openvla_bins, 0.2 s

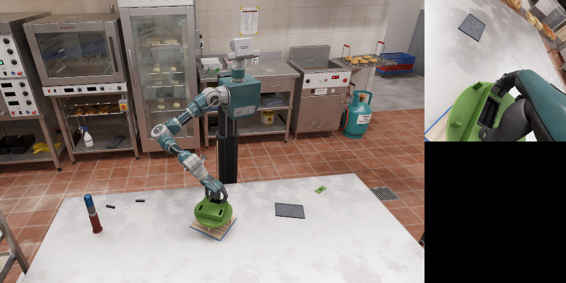R 17 278 1399, 3 87 49, 94 14 -30, 63, tips 15 8 124, 24 86 125, 6 86 125, -10 41 66, -22 39 59. Base. Camera 1069, -2 -87 -50

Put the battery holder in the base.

126 119 133 128 123 125 139 128 131 128 128 126 128 128 126 128 128 128 128 128 128 128 128 128 128
